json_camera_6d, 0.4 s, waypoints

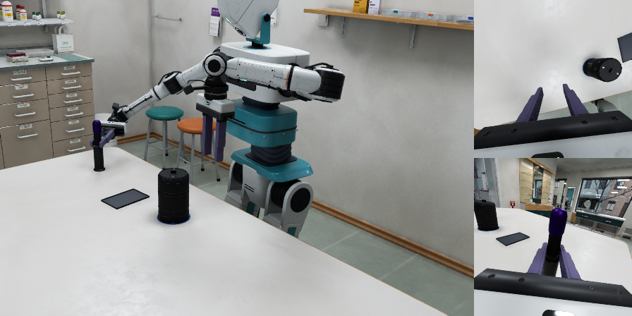R -576 -59 2074, -18 49 -85, -98 -10 15, 29. L -69 -12 1452, -6 94 33, -57 -31 76, 52. Base. Camera 805, 4 -94 -35
{"right": {"position": [-0.576, -0.059, 2.074], "rotation": [0.012, -0.864, -0.504, -0.984, -0.099, 0.147], "gripper": 0.029}, "left": {"position": [-0.069, -0.012, 1.452], "rotation": [-0.819, 0.146, -0.556, -0.572, -0.306, 0.761], "gripper": 0.052}, "base": [0.000, 0.000, 0.000]}

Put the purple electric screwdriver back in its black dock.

{"right": {"position": [-0.576, -0.059, 2.074], "rotation": [0.011, -0.864, -0.504, -0.984, -0.099, 0.147], "gripper": 0.054}, "left": {"position": [-0.069, -0.012, 1.452], "rotation": [-0.820, 0.148, -0.553, -0.570, -0.311, 0.761], "gripper": 0.052}, "base": [0.000, 0.000, 0.000]}
